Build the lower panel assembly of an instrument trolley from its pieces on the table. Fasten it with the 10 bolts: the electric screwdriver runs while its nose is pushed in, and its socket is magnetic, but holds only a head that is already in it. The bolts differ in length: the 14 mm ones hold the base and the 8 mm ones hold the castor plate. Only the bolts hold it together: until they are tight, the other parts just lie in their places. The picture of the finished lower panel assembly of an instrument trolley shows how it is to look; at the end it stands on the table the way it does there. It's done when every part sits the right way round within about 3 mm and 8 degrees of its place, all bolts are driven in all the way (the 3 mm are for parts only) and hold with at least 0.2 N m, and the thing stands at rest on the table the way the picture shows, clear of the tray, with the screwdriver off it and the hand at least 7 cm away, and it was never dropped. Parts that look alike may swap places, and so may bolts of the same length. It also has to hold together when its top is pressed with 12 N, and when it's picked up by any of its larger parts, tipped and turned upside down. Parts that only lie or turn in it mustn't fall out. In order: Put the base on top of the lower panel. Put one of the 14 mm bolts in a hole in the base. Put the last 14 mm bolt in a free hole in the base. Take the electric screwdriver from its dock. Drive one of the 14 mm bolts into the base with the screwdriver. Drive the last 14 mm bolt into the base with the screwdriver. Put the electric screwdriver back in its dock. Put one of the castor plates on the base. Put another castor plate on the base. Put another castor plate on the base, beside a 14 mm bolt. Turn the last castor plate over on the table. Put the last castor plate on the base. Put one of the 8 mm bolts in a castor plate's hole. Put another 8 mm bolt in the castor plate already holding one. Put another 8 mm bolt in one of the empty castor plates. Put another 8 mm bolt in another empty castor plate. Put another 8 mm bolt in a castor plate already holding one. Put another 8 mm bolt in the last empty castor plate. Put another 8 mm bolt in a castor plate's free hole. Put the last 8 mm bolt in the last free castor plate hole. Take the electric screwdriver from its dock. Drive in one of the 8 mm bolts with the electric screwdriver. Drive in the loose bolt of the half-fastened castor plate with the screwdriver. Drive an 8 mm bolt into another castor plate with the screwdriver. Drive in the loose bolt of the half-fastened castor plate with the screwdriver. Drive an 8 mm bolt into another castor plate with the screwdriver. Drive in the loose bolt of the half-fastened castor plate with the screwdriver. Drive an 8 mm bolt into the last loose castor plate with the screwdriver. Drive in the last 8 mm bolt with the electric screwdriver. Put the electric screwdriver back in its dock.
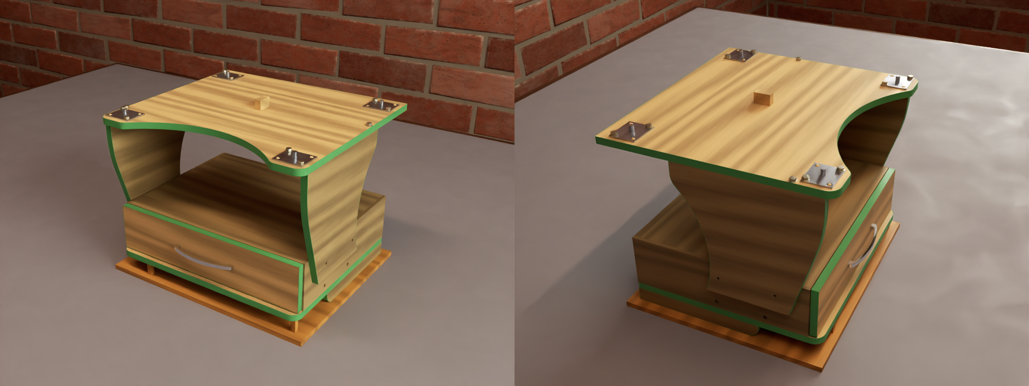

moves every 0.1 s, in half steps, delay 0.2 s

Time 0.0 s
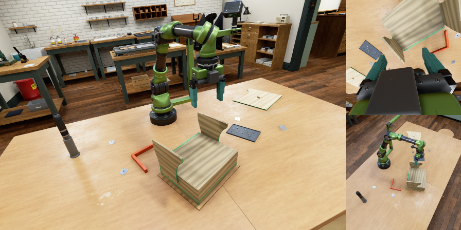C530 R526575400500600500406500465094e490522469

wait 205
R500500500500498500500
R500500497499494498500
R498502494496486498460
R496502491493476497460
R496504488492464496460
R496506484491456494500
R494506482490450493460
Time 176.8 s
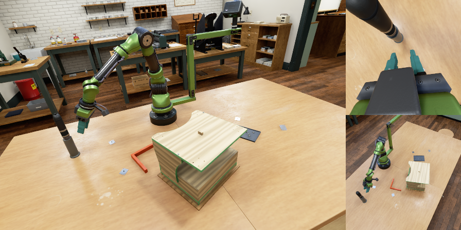C530 R386617434458591500505502600021e468523465

R568552543498538480500
R553544533498530484500
R534534520499518488500
R518526512501510494500
R506516505500504497500
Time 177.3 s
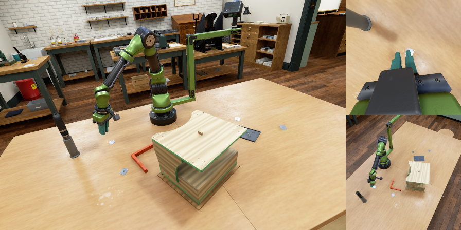C530 R402630443475596509536500593015e470523463

R501508502
hold
R500502500
hold
hold
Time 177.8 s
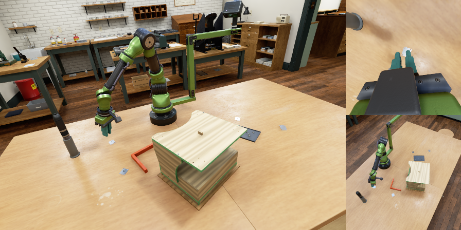C530 R403632444477597510538500593015e469524462

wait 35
R500504500
R501512502
R501524504
R500536507
R500542507
R500542507
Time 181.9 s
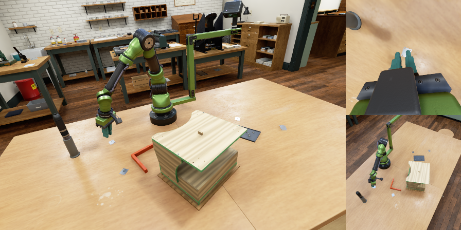C530 R403636445477597510537500593015e467526459

R501534504
R501524502
R501514502
R500506500
R500504500
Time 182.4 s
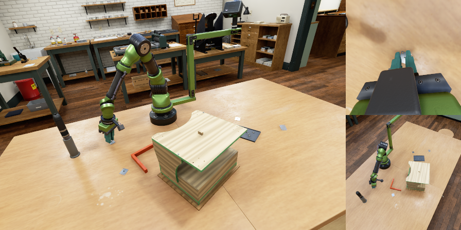C530 R403645446477597510538500593015e463529454

hold
R501500502500500500485
hold
hold
hold
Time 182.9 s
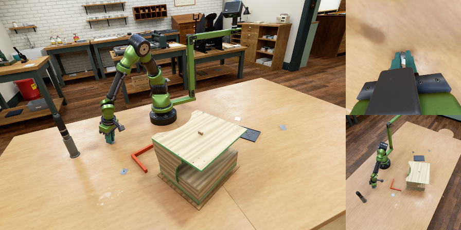C530 R403646446477597510538500593015e463529454

hold
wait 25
R500498500
R498494501
R502486496500498500500
R510476490500494500500
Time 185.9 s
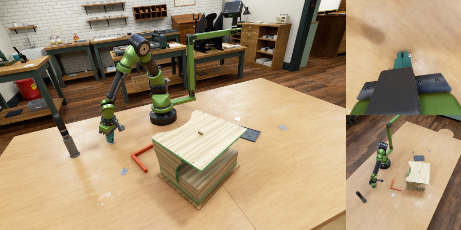C530 R403645446477597510538500593003e464529455

R524466478500486500500
R538456468500476500500
R552448455500466500500
R560444447500460500500
R564442442500458500500
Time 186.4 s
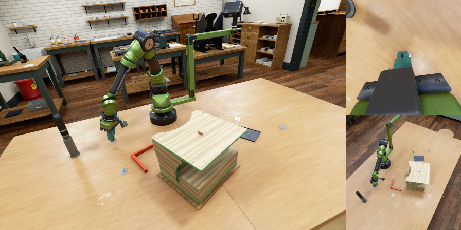C530 R411635439475597505520500598003e472523464

R563438440500456500500
R563436440500456500500
R566436441502456499500
R567436439502456499500
R567436439500456500500
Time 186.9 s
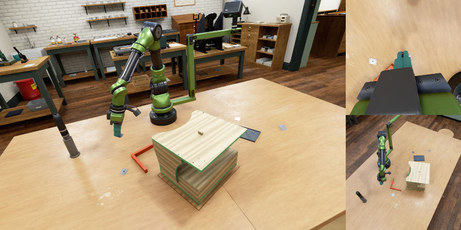C530 R427620425475597496484500599003e476517480

R568436441499456498500
R570438443499454498500
R571440441500454500500
R572442439500456500500
R573448438502456499500
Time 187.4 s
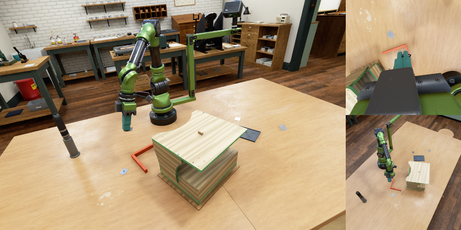C530 R446602409479597486444500583003e475516487

R577454435502456499500
R580466433499456498500
R580476433499456498500
R570488440500460500500
R557500449500468500500
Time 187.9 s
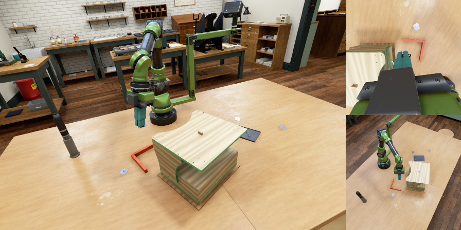C530 R467590391487597479415500553003e482518478

R539508465499478498500
R522512479497486500500
R511512492
R504510499500498500500
hold
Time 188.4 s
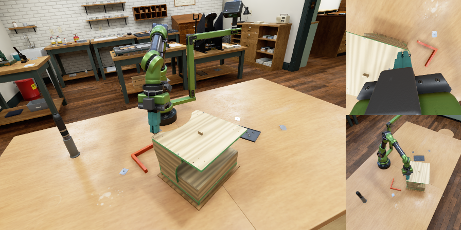C530 R478591381492597476405500532003e486520471

hold
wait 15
R500502500
R500506500
R500510500
R500514500498498501500
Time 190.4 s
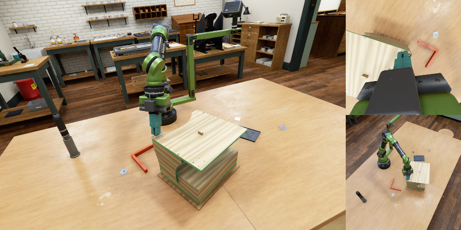C530 R478592381492597476405500532003e486521471

R501514502
R501512502498498501500
R500508500
hold
R500502500
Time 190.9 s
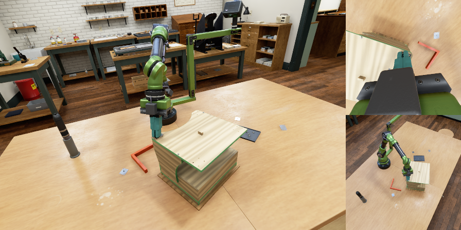C530 R479595382492597475405500531003e486521471

R500502500
hold
hold
R501502502
hold
R498500501
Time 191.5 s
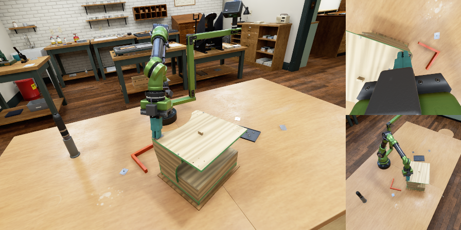C530 R479596382492597475405500531003e486521471

hold
hold
R499502498
hold
hold
hold
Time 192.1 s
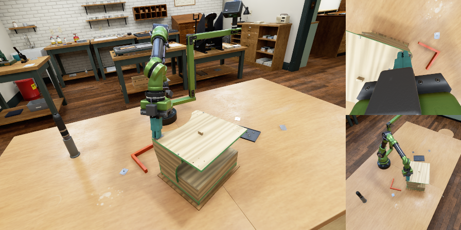C530 R479596382492597475405500531003e486521471

R502502499
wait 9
R502502499500500500514
R502502499500500500512
hold
hold
hold
hold
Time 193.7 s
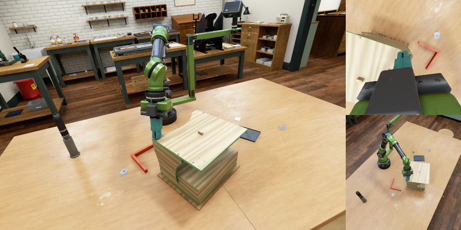C530 R479596381492597476405500531014e486521471

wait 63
R500500500
R500498500
R500494500
R494484502
R484478502
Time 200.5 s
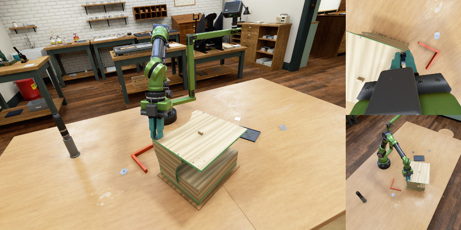C530 R479596382492597476405500531015e486521471

R464482504
R444490508
R427506511500502500500
R418526512
R419548514500502500500
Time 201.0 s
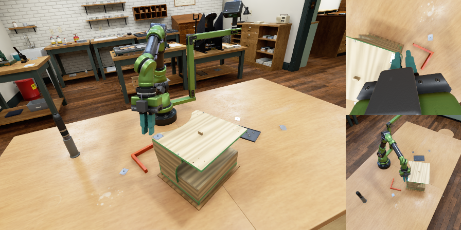C530 R467593383492597475405500531015e482520472

R425564512
R432572512500502500500
R437578511500502500500
R438582510500502500500
R441582510500502500500
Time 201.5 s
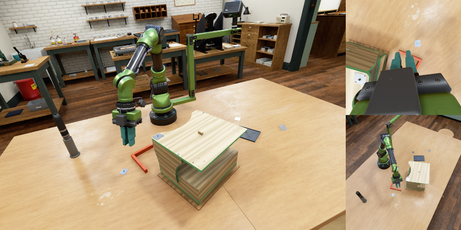C530 R447610386492597476406500533015e479522466

R448576510500502500500
R460566506
R475550506
R487534502
R494518499
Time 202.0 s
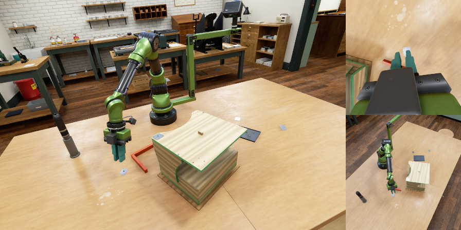C530 R435629389492597476406500534015e473527456

R500510500
hold
hold
hold
hold
hold
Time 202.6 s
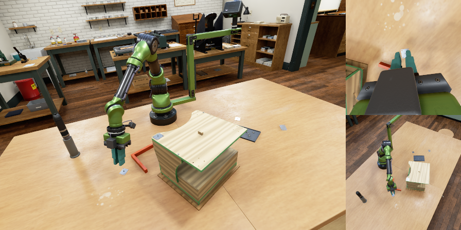C530 R434632388491597476406500534015e472528454

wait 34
R500504500
R500510500
R498524501
R498536501
R498542501
R497542502
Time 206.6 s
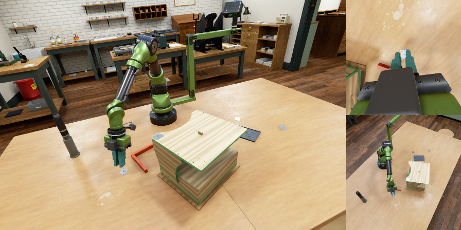C530 R434637389492597476406500534015e471530452

R500534503
R500526503
R500516500
R500510500
hold
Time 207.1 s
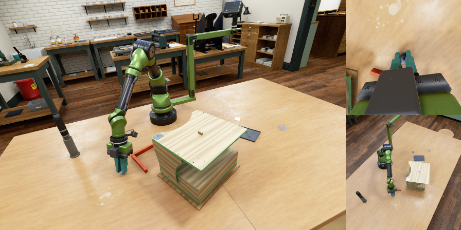C530 R434645389491597476406500534015e469533448

R501502502
R500502500500500500485
hold
R500500500
hold
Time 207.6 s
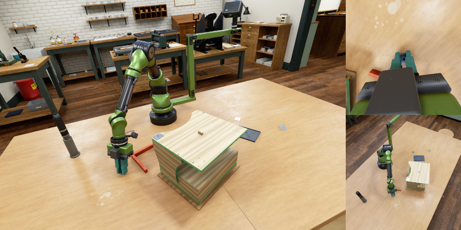C530 R434646389491597476406500534015e469533447

hold
hold
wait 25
R500498500
R500496500
R500488500
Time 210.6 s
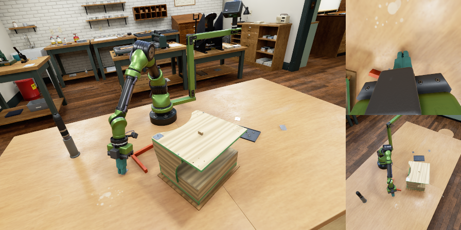C530 R434646389491597476406500534003e469533448

R501476502500502500500
R506460505
R510444510500504500500
R518428514500506500500
R527414517502508499500
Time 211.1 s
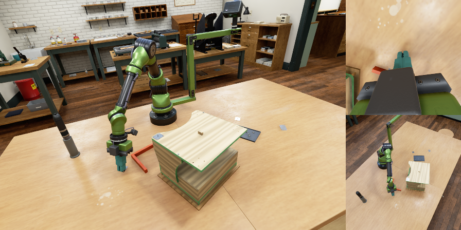C530 R435639390491597476406500535003e472529453

R536408519502510499500
R540408521500510500500
R545414522500510500500
R551418520502510499500
R558424520502510499500
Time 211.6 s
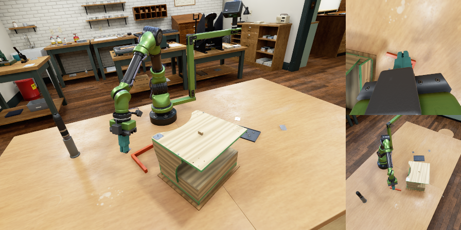C530 R443615395489596476410501543003e478519472

R564428518501508502500
R572434515501508502500
R581440513500510500500
R587448509500510500500
R591456504500510500500
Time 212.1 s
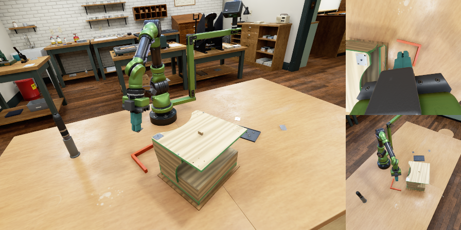C530 R461596400487597478414500550003e476516488

R594466501502508499500
R599476498502508499500
R603482495500510500500
R603486493500510500500
R602492488499508498500
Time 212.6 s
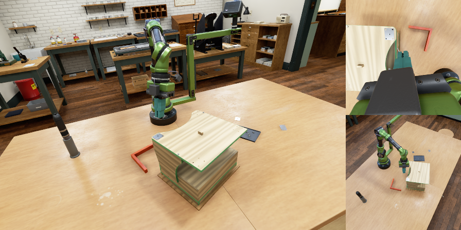C530 R486586401485597479418500558003e480516487

R600496482499508498500
R599500480500508500500e563518467
R598504482500508500500
R596506480499510498500
R595508474499510498500
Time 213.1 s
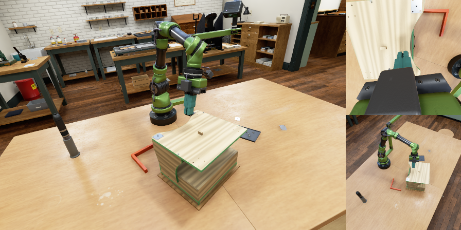C530 R517584396483597481424499565003e494520478

R597512470500508500500
R594516467500508500500
R587516470499508498500
R572516473499506498500
R554516479499504498500
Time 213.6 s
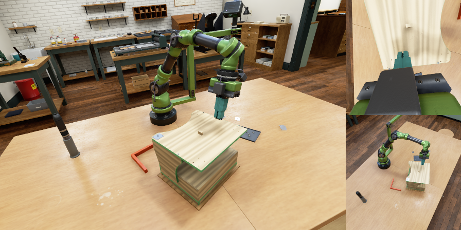C530 R540587389481597483430499571003e512533465

R532516487
R515512494500502500500
R503506498
hold
R498500501
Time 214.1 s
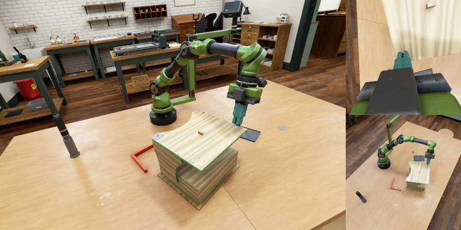C530 R550591386481597483432500574003e518541460

hold
hold
R500500500
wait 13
R500504500
R500508500
R500514497499498498500
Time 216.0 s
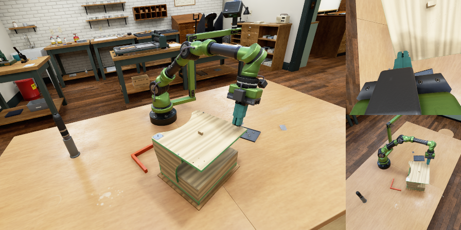C530 R550591386481597483432500574003e517540460

R500518497
R499516498
R500510500
R500506500
R501504502
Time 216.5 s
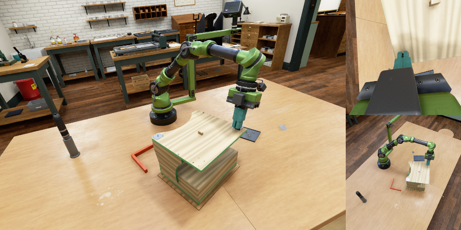C530 R550595385482597482432500573003e517540460

hold
R502502499
hold
R500502500
R501502502
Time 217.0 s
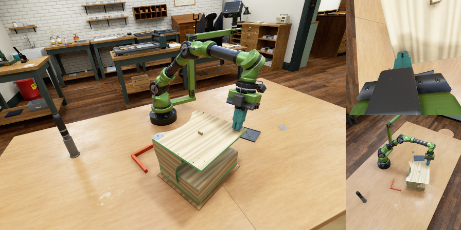C530 R550596385482597482432500573003e518540460

R500502503
hold
R498502501
hold
R499502498
hold
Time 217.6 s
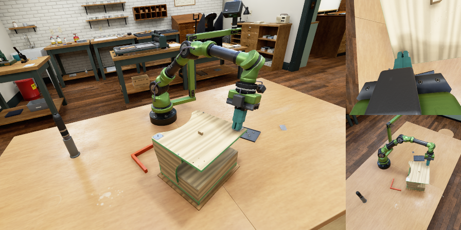C530 R550596385482597482432501573003e517540461

R499502498
R500502497
hold
hold
R500502500
hold
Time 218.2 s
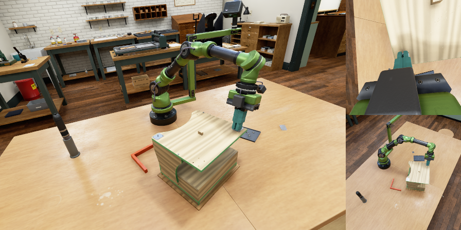C530 R550596385481597483432500573003e518540460

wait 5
R500504500500500500515
R500504500500500500512
hold
hold
hold
hold
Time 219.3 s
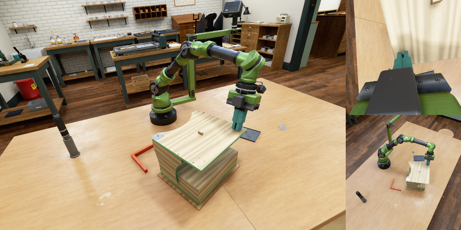C530 R550596385482597482432501573017e518540461

hold
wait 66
R499500498
R500498500
R501490502498498501500
R503482508498494501500
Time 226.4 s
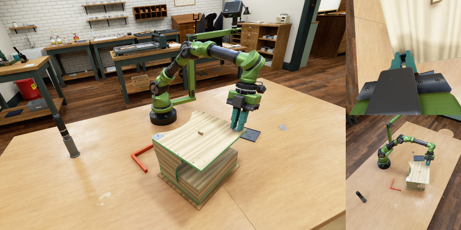C530 R550596385482597482432500573015e518540460

R508478519500484500500
R513480532500474500500
R521484549500464500500
R527492565500454500500
R529498571500448500500
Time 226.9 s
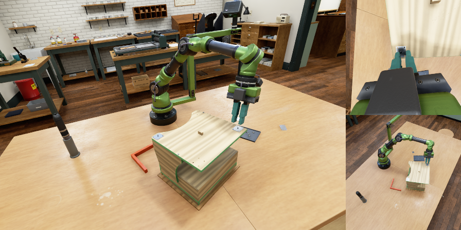C530 R553592392485597479419500559015e515534467

R530502572500446500500
R530508572501446502500
R529514571501446502500
R529522571500446500500
R529528571502446499500
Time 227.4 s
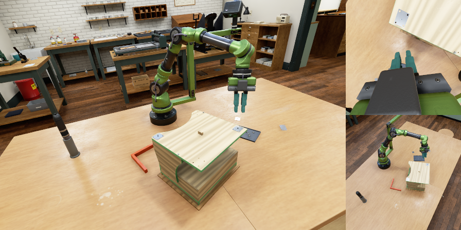C530 R561593412497596474401500512015e506525479

R529532571503446500500
R527534569501446502500
R527536569500446500500
R526536567500446500500
R527538565502446499500
